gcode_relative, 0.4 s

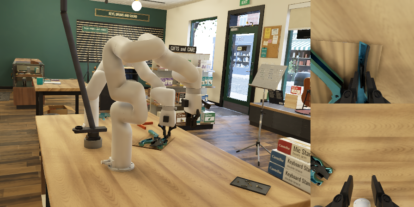R 428 -331 960, 0 0 -100, 0 -100 0, 40. L 470 9 805, 0 0 -100, 77 -64 1, 17. Camera -349 -1552 1293, 42 89 -17, 91 -41 6

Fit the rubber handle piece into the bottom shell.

T2 G91 G1 X0.5 Y0.4 Z11.8 A-0.5 B-0.2 C-0.1 S26.2
